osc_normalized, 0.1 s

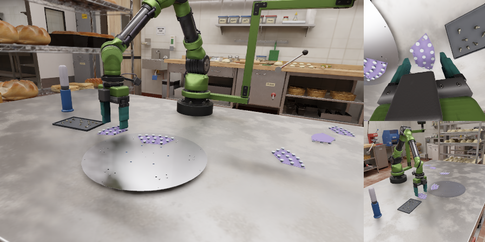R 387 -146 30, 1 0 -100, -20 -98 0, 78. Camera 933 319 263, -88 -36 -30, -39 92 5

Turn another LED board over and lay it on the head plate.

[0.000, 0.000, -0.022, 0.000, 0.000, 0.000, -0.66]
